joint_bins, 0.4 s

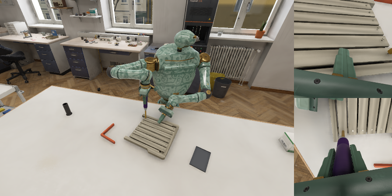R joints 91 82 -69 133 -126 122 -49, 364 -339 205, 0 1 -100, 86 -52 0, 30. L joints 61 -5 -89 87 26 -58 -115, 436 -247 42, 46 -69 -56, -83 -56 0, 0. Torso joints 250. Base. Camera 1166 -516 823, -79 18 -58, 22 97 0

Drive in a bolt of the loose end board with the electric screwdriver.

127 128 128 128 128 126 129 47 128 128 128 128 128 128 128 0 128 128 128 128
